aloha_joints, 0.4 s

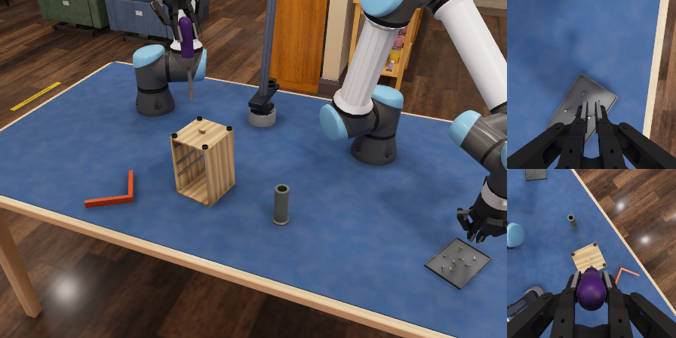R joints 26 -6 84 96 80 -27, 436 -37 475, 20 29 -94, 82 -57 0, 31. L joints -49 15 113 118 100 -45, 442 719 81, -24 -3 -97, -7 100 -1, 10. Camera 1363 506 845, -75 -30 -59, -37 93 0
[-0.862, 0.263, 1.971, 2.053, 1.737, -0.779, 0.12, 0.460, -0.110, 1.469, 1.676, 1.396, -0.471, 0.37]

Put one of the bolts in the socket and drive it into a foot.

[-0.862, 0.345, 1.981, 2.150, 1.770, -0.832, 0.12, 0.460, -0.107, 1.465, 1.674, 1.397, -0.472, 0.25]
